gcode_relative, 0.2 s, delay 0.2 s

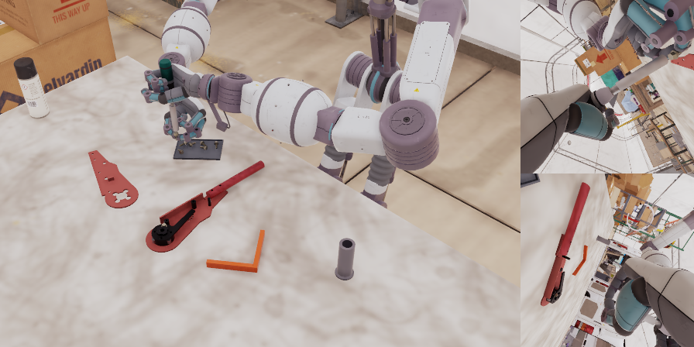R 594 -203 953, 91 37 -19, -37 93 1, 0, tips 24 50 133, 28 68 135, 9 56 79. L 662 -234 1129, 88 -48 -1, 48 88 -5, 0, tips 47 -77 128, 29 -51 80, 8 -50 80. Base. Camera 1337 900 1970, -52 -54 -66, -70 71 -3

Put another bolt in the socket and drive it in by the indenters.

T2 G91 G1 X1.6 Y0.6 Z-1.8
